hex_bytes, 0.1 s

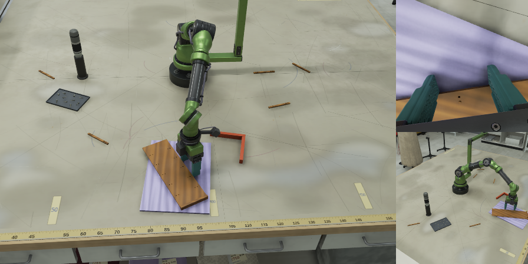R -1 1060 964, 1 100 0, 49 0 -87, 70. Camera 1079, 2 68 73, 100 -2 0

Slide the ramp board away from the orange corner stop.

80B8067E1800800800427
